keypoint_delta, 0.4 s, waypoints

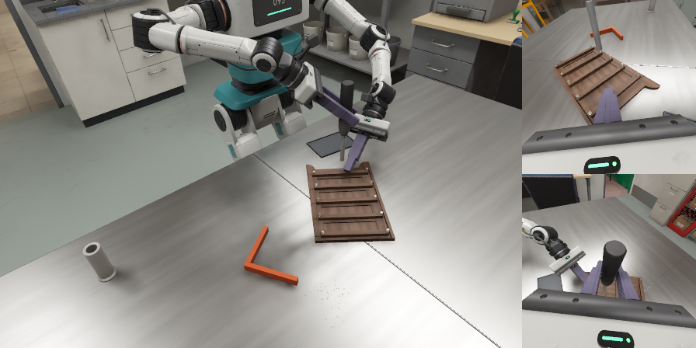R 190 454 753, 77 64 -5, -6 0 -100, 31. L 210 667 807, -49 57 -66, -80 0 60, 0. Base. Camera 703, -5 64 77, 100 8 0

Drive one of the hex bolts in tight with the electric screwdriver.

R565534528498498493506498555 L501509502500503501499503501 B500500500
